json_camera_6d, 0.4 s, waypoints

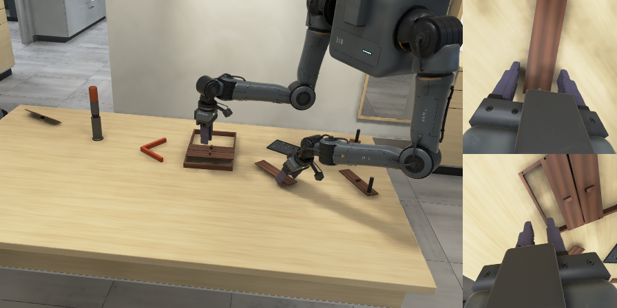R -95 -58 1684, -6 88 48, 33 -43 84, 26. L 208 87 1674, -35 55 76, 80 -25 55, 68. Base. Camera 893, 6 -88 -48
{"right": {"position": [-0.095, -0.058, 1.684], "rotation": [-0.941, -0.209, 0.267, 0.334, -0.432, 0.838], "gripper": 0.026}, "left": {"position": [0.208, 0.087, 1.674], "rotation": [-0.495, -0.794, 0.351, 0.796, -0.253, 0.550], "gripper": 0.068}, "base": [0.000, 0.000, 0.000]}

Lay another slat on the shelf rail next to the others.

{"right": {"position": [-0.095, -0.057, 1.684], "rotation": [-0.941, -0.209, 0.267, 0.334, -0.432, 0.838], "gripper": 0.026}, "left": {"position": [0.207, 0.091, 1.678], "rotation": [-0.495, -0.794, 0.352, 0.796, -0.252, 0.551], "gripper": 0.028}, "base": [0.000, 0.000, 0.000]}
